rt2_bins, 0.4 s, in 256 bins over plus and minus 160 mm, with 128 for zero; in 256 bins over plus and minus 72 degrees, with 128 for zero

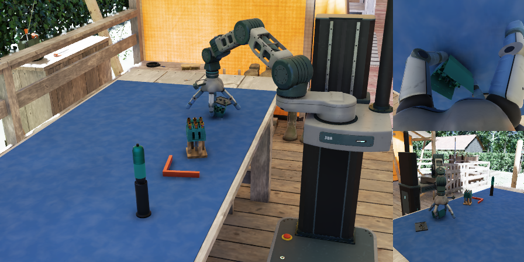R -236 -555 30, -1 0 -100, -99 -17 1, 72, tips 0 -45 158, 118 0 143, 0 46 158, -119 0 143. Base. Camera 1767 15 823, -87 -28 -40, -30 95 -3

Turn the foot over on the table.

0 127 132 148 129 130 131 165 128 128 128 128 128 128 128 128 128 128 128 128 128 128 128
